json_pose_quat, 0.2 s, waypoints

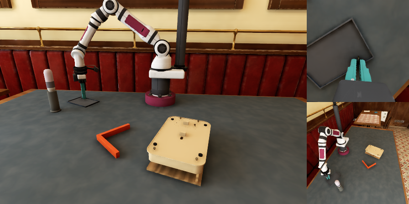R 8 -439 19, -10 -6 -99, -86 -49 12, 6. Camera 898 12 334, -93 -5 -35, -6 100 1
{"arm": {"position": [0.008, -0.439, 0.019], "rotation": [0.054, 0.863, -0.501, -0.029], "gripper": 0.006}}

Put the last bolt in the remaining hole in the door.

{"arm": {"position": [0.008, -0.439, 0.029], "rotation": [0.053, 0.863, -0.501, -0.029], "gripper": 0.000}}
